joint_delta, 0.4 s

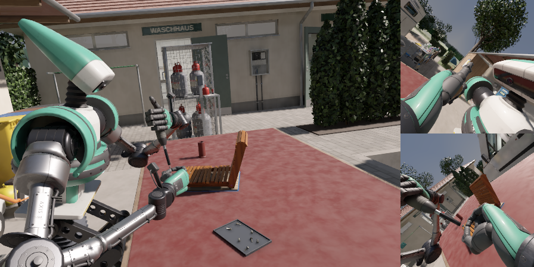R joints 7 55 -31 131 138 -19 -13, 352 0 143, -27 96 -3, 96 27 10, 0, tips 18 41 106, 19 53 107, 7 45 62, -10 43 56, -22 41 51. L joints 38 31 -25 123 140 -72 22, 270 16 339, -93 -37 3, -36 89 -29, 0, tips 67 -95 79, 22 -48 82, 5 -45 80, -11 -40 77, -29 -46 77. Torso joints 178. Base. Camera 361 -936 481, 11 97 -22, 99 -14 -9

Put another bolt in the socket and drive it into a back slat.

R456482523515498527472500t503517489i504484489m500500500r500500500l501499500 L502500500500499499500501t498499500i500500497m500501496r500500496l500501498 B500500500
